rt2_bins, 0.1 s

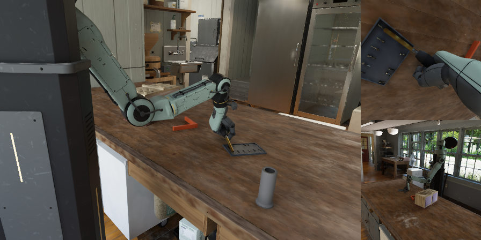R 380 -586 25, 30 -74 -60, 13 66 -74, 0, tips 44 76 124, 27 48 78, 7 48 79, -13 44 72. Base. Camera -622 -312 425, 95 -3 -32, -3 -100 2

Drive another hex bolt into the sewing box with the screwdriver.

0 129 128 128 128 128 128 255 128 128 128 128 128 128 128 128 128 128 128 128 128 128 128
